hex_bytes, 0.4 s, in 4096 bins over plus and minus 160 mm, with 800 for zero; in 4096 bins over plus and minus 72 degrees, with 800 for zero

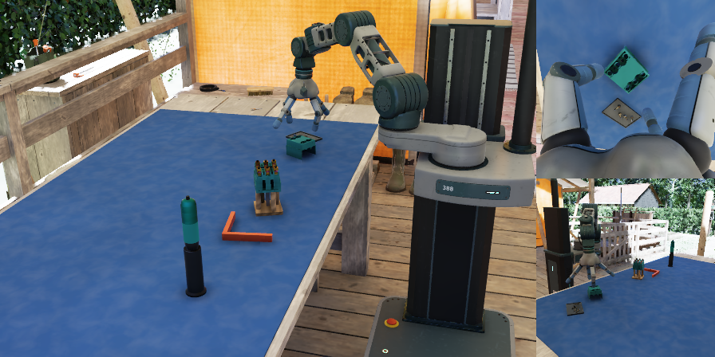R 95 715 2122, -5 100 -3, -68 -1 73, 99, tips 0 -59 157, 124 0 138, 0 59 157, -124 0 138. Base. Camera 823, -1 40 92, 100 3 0

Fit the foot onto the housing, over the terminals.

80A80E7DF7FE7DE800616800800800800800800800800800800800800800800800
